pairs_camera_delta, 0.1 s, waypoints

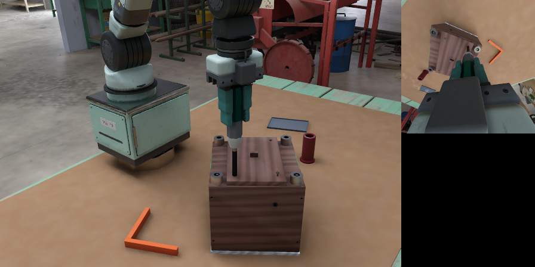R 67 -34 725, 5 90 44, -88 24 -40, 29. Camera 634, -4 -89 -45

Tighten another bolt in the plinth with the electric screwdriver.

position x=+0 y=+5 z=+4 rotation rx=+0.5 ry=-0.8 rz=-0.2 grip=-29
